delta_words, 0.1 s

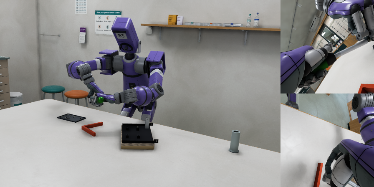R -248 459 1567, -13 91 -39, 95 24 23, 0, tips 18 41 105, 20 53 108, 7 43 68, -10 42 61. L -242 437 1434, -65 74 -20, 76 64 -13, 0, tips 65 -95 79, 21 -30 71, 5 -28 60, -11 -25 56. Base. Camera 1324, 1 23 97, 100 -4 0

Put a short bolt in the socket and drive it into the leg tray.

R right 1 up 2 near 4t501511494i501489493m500500497r500501497 L up 1 tipaway 0t499500501i500499495m500497498r499496495 B500500500
